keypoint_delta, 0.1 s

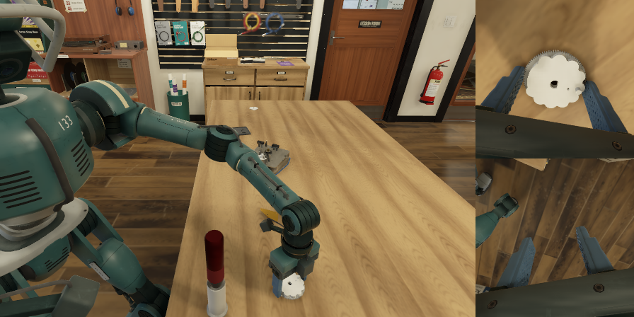R -203 340 103, 1 100 1, 58 1 -81, 51. L 134 590 422, 0 100 0, 84 0 54, 72. Base. Camera 605, 1 50 87, 100 -1 0

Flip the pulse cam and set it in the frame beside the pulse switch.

R501497500484496540539503496 L500488500492501495508501505 B500500500
